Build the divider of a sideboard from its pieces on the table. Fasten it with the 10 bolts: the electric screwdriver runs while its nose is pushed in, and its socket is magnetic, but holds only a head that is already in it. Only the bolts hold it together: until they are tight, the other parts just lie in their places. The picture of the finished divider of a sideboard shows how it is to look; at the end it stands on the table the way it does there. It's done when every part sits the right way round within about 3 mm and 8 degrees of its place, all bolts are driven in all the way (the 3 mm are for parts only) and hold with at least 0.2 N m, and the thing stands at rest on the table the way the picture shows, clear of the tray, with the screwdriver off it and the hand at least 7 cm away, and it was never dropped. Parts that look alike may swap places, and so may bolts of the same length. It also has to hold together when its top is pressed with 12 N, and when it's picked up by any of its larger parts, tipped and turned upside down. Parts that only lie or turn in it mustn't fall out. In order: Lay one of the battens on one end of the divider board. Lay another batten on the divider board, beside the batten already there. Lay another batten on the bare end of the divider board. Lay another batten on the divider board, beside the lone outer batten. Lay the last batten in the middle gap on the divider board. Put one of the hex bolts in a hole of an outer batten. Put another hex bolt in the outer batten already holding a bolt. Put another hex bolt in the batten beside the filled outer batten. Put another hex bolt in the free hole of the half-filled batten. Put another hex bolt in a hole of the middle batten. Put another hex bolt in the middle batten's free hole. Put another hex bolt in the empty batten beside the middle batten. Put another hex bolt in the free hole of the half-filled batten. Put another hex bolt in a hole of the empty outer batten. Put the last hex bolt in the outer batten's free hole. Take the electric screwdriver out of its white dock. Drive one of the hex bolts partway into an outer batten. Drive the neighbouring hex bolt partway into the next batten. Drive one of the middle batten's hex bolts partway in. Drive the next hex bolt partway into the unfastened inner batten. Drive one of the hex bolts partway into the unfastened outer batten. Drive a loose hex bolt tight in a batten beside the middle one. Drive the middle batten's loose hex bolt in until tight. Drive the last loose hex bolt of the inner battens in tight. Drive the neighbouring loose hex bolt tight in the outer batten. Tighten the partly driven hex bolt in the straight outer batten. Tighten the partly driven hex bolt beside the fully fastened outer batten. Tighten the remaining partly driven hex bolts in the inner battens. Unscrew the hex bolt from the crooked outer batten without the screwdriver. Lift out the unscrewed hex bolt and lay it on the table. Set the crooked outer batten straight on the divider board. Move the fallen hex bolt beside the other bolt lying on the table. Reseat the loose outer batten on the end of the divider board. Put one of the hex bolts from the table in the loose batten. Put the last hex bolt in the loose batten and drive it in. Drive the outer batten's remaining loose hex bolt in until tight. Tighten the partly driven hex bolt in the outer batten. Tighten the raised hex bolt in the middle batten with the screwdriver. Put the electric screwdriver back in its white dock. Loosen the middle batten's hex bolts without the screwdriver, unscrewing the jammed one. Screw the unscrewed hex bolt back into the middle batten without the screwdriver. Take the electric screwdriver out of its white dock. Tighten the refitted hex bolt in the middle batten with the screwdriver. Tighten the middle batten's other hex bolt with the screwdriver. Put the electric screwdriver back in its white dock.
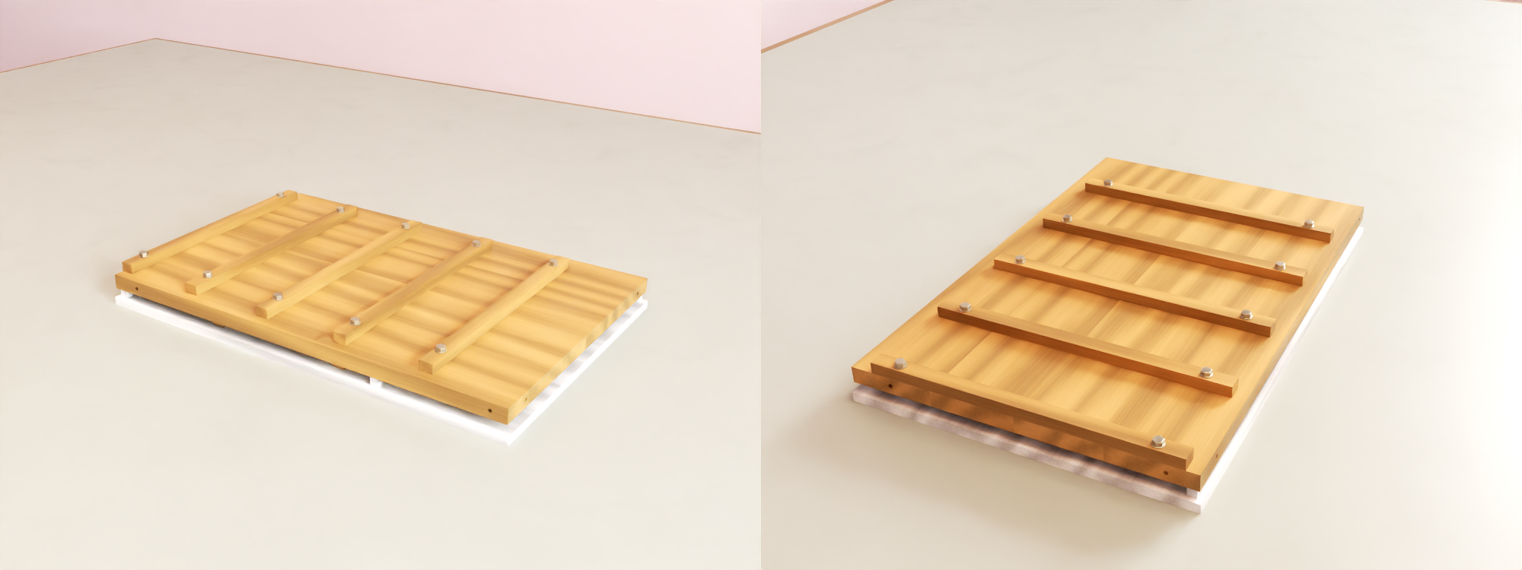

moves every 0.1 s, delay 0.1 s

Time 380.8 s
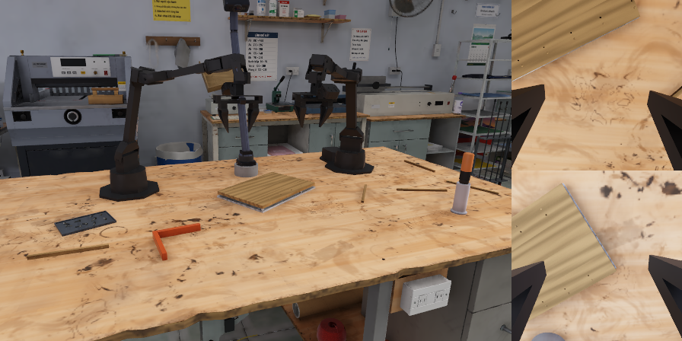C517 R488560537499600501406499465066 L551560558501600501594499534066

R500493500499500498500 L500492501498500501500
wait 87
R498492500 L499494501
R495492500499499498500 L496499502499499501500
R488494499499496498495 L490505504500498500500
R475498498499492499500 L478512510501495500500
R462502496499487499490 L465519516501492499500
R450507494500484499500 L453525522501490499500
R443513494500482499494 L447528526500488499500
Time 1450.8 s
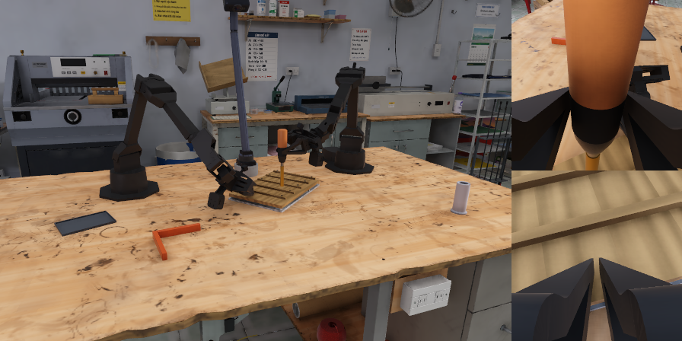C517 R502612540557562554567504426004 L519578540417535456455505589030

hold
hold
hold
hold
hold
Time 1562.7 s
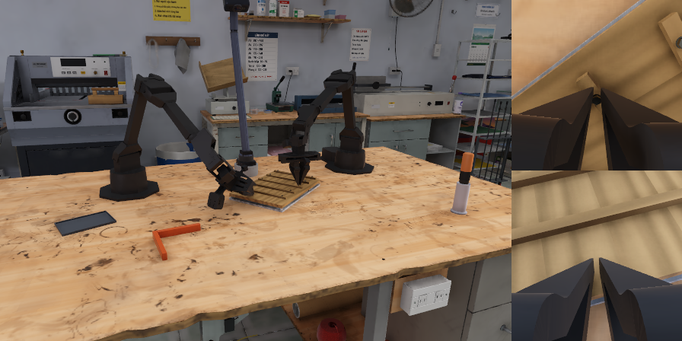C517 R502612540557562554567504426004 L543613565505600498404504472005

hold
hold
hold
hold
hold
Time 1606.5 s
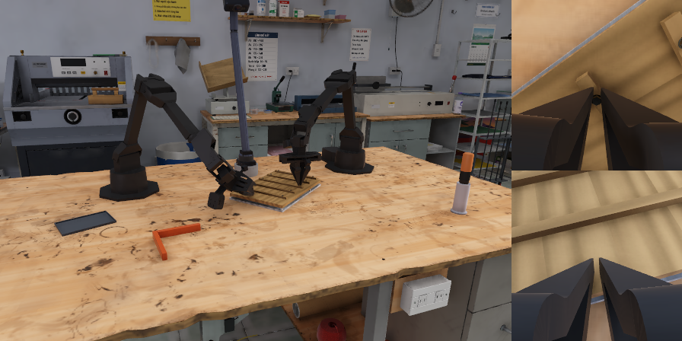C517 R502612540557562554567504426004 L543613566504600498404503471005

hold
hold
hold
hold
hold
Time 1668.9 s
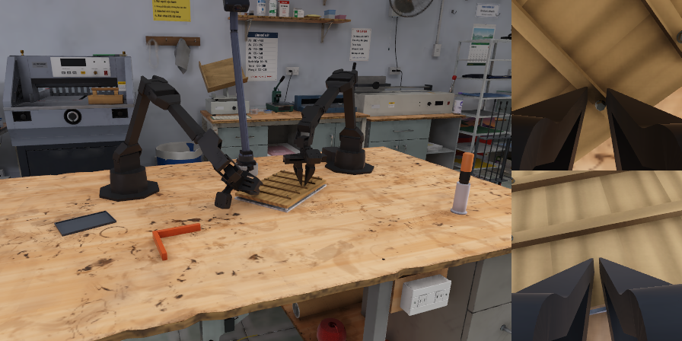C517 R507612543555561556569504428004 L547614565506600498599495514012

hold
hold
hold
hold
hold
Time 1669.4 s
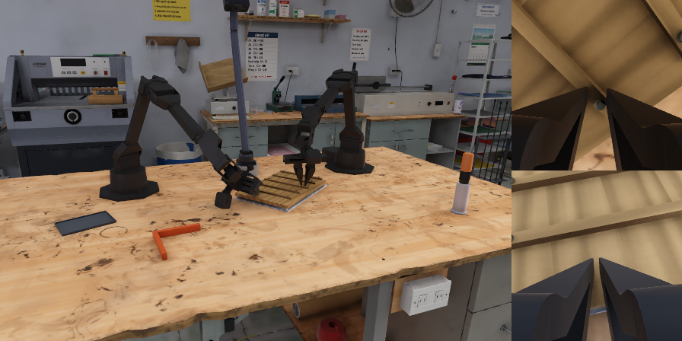C517 R507612543555561556569504428004 L547614565506600498599494514012

hold
hold
hold
hold
hold
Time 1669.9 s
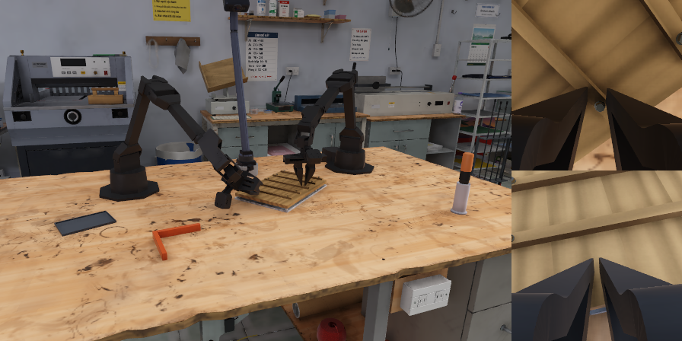C517 R507612543555561556569504428004 L547614565506600498599494514012

hold
hold
hold
hold
hold
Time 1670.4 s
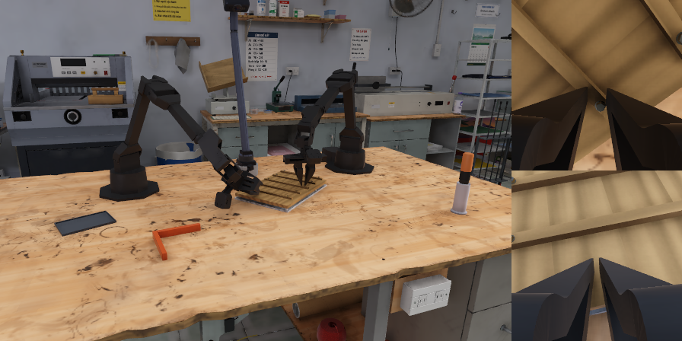C517 R507612543555561556569504428004 L547614565506600498599494514012

hold
hold
hold
hold
R503488498 L495490496
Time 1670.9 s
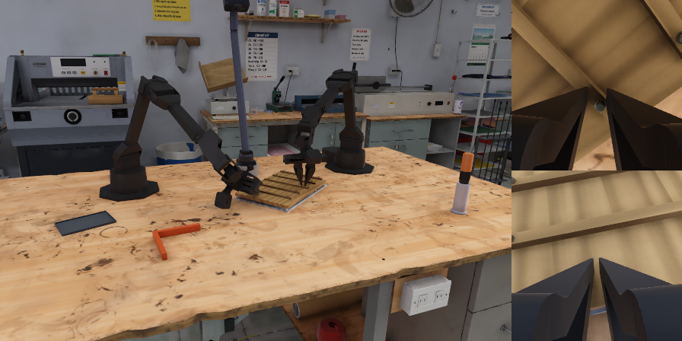C517 R507612543555561556569504428004 L547614565506600498599494514012

R504483498498500497500 L495486495497500502504
R505479498 L495482495496500503500
R505475498 L495479495496499503507
R505471499498499496500 L495474496496500502500
R504468500 L495468496496500502509
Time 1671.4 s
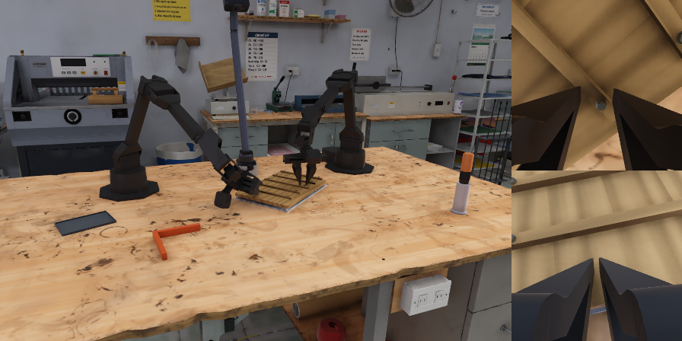C517 R506611543555562556569505428004 L547613565506600498599494515023

R504469500 L491466499496505502500
R504471500 L487467502497512502506
R505475500498499496500 L480474507498522502500
L473484511500531501504
R505480499 L468490515501536501500
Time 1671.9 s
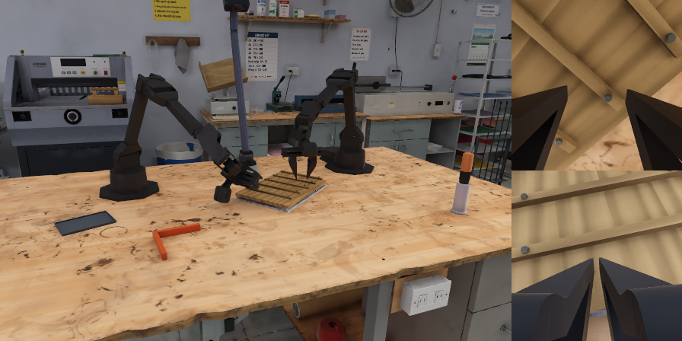C517 R506607543555562557569505428004 L544607567507600498600493500041

L465493517501539500505
L465496518501540500500
R505481499 L465495518501540500504
L465494518500540501500
L465494518500539501505
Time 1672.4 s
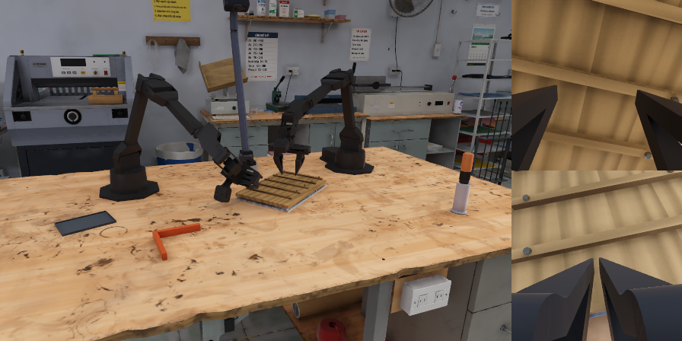C517 R506606543554562557570505428004 L533607574506600498587493451050

L464494519500539501500
L464494518500539501504
L466494517500538501500
L468494516500535501500
L473493513500528501500
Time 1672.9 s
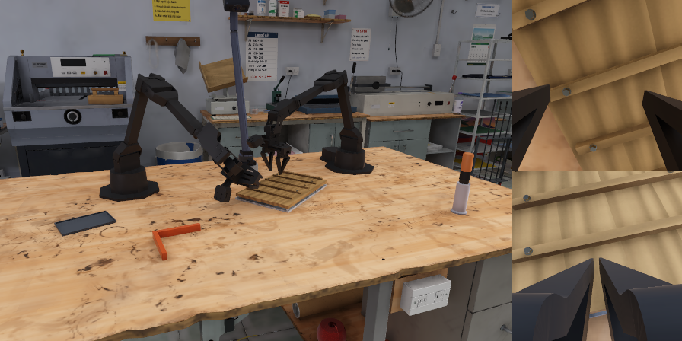C517 R506606543554562557570505428004 L519607582505600496542494409059

L480494509499519501500
hold
L493494500499504502500
hold
hold
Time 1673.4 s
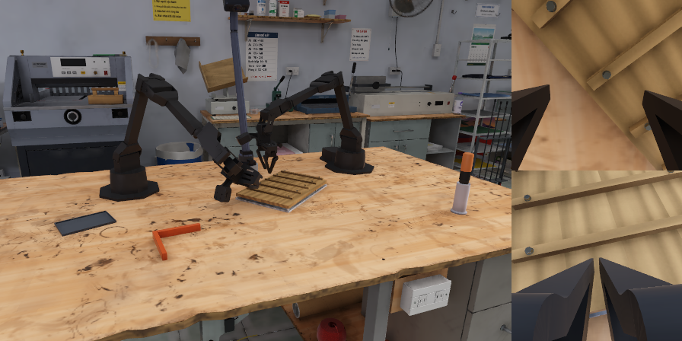C517 R506606543554562557570505428004 L514607586504600496521495402059

hold
hold
hold
hold
hold
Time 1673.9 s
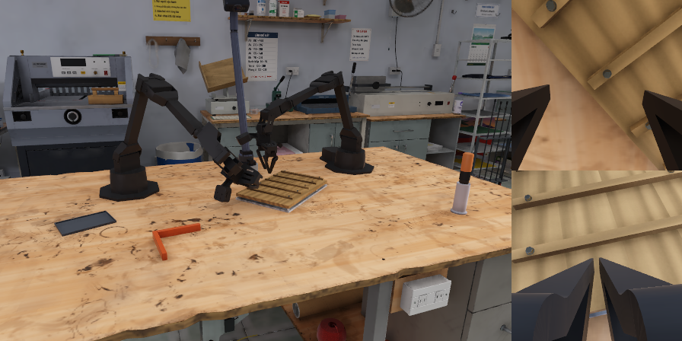C517 R506606543554562557570505428004 L514607586504600496521495402059

hold
hold
hold
hold
hold
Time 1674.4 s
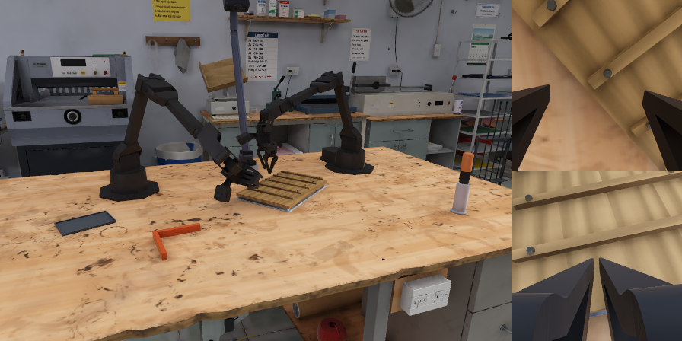C517 R506606543554562557570505428004 L514607586504600496521495402059

hold
hold
hold
hold
hold
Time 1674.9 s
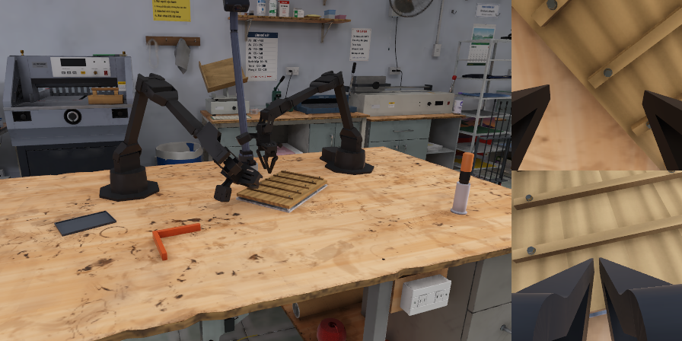C517 R506606543554562557570505428004 L514607586504600496521495402059

hold
hold
hold
hold
hold
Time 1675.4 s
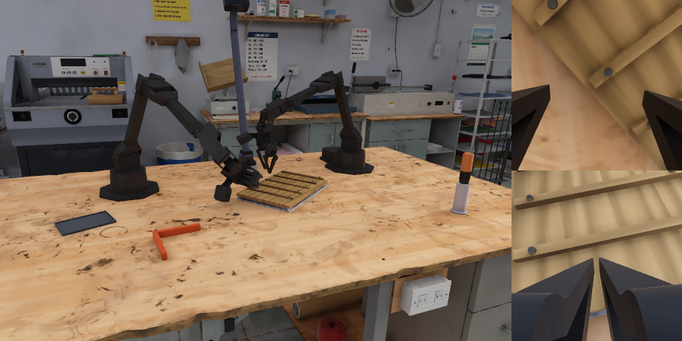C517 R506606543554562557570505428004 L514607586504600496521495402059

hold
hold
hold
hold
hold
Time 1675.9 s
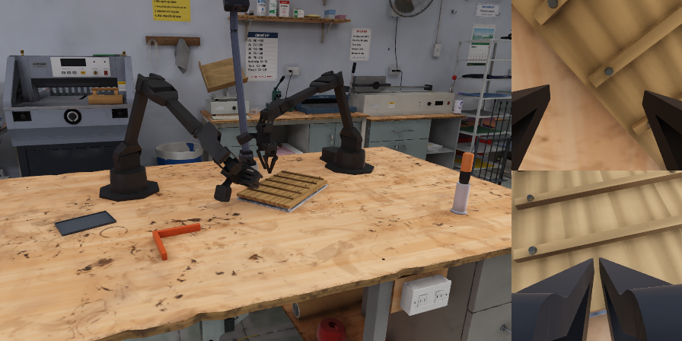C517 R506606543554562557570505428004 L514607586504600496521495402059

hold
hold
hold
hold
hold
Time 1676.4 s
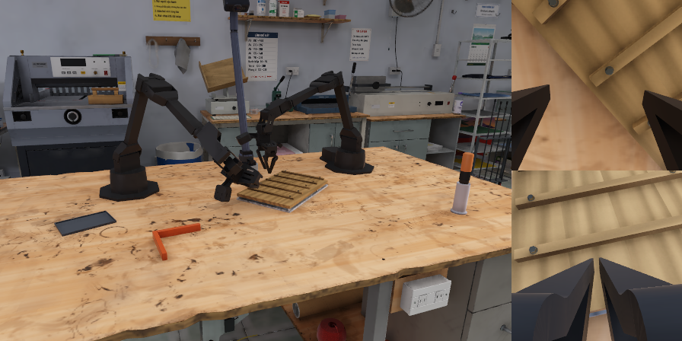C517 R506606543555562557570505428004 L514607586504600496521495402059

hold
hold
hold
hold
hold
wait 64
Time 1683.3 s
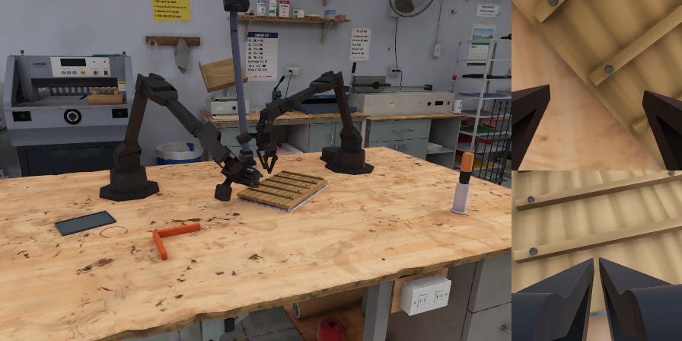C517 R506605543555561557570504428004 L514607586504600496521495402059

hold
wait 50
R503488499 L498492497499501502500
R504494500499500499500 L500488496498503503500
R505498500500500499500 L504485493498508503495
R509499500 L512485488499518502500
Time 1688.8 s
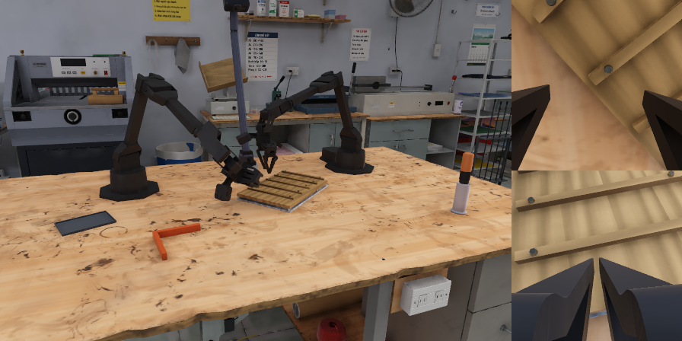C517 R506605543555562557570504428004 L514607586504600496519495402059

R513500499 L519484483499528501491
R515500497499500498500 L526484479499536501500
R514502497 L529485478499539500494
R509506498 L530485477499541500500
R505507499 L530486478500541500494
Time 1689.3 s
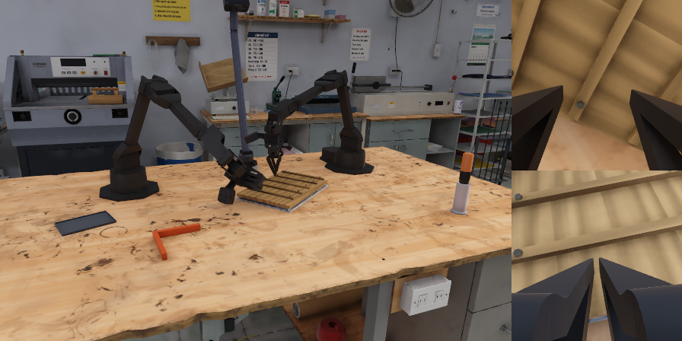C517 R509608543554562557570505429004 L523607580505600496473498404043

R504506500 L530486478500541501500
R503504500 L531486478500540501495
L530486478500540501500
R502500501500501500500 L530487479499540501494
R500501501 L530487479499540501500
